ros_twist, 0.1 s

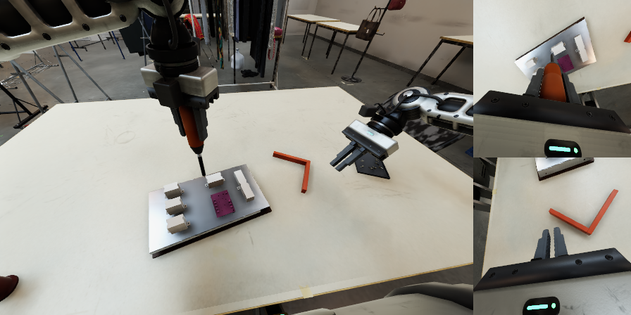R 372 -341 92, -16 63 -76, 98 21 -4, 9. L 397 39 232, 0 0 -100, -49 -87 0, 34. Base. Head -8 46. Camera 120 -12 432, 69 -10 -72, -15 -99 0

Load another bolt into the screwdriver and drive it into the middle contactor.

right_twist: {linear: {x: 0.079, y: -0.218, z: -0.036}, angular: {x: -0.75, y: -0.16, z: -0.12}}
right_gripper: {position: 0.010}
left_twist: {linear: {x: 0.000, y: 0.006, z: -0.005}, angular: {x: 0.00, y: 0.00, z: 0.00}}
left_gripper: {position: 0.000}
cmd_vel: {linear: {x: 0.000, y: 0.000}, angular: {z: 0.00}}
head: {pan: 0.00, tilt: 0.00}
